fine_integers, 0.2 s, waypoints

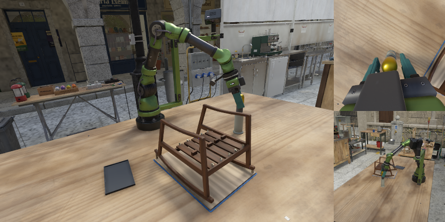R 364 310 149, 26 22 -94, 65 -76 0, 58. Camera 871 -317 416, -84 41 -35, 47 88 -9
36424,31036,14944,-27948,-10279,-4981,5760

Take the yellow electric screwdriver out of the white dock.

36624,31134,14345,-27945,-10274,-4991,5760
